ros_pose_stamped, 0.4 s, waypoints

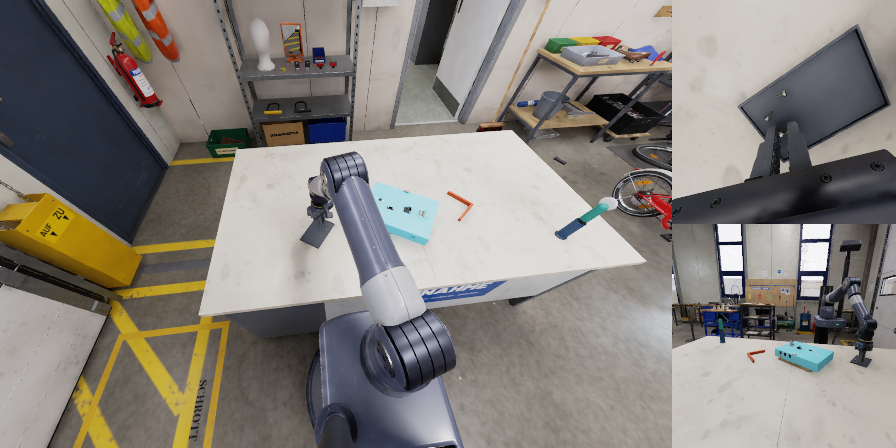R 625 149 27, -1 0 -100, -63 77 1, 12. Base. Head -6 54. Camera 15 147 842, 58 -6 -81, -10 -99 0
pose: {position: {x: 0.6255, y: 0.1487, z: 0.0270}, orientation: {x: 0.336, y: -0.942, z: -0.002, w: 0.003}}
gripper: {position: 0.0118}
base: {forward: 0.0000, left: 0.0000, turn_left: 0.000}
head: {pan: -0.103, tilt: 0.941}

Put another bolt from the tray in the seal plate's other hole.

pose: {position: {x: 0.6256, y: 0.1541, z: 0.0276}, orientation: {x: 0.114, y: -0.994, z: -0.002, w: 0.003}}
gripper: {position: 0.0095}
base: {forward: 0.0001, left: -0.0007, turn_left: 0.000}
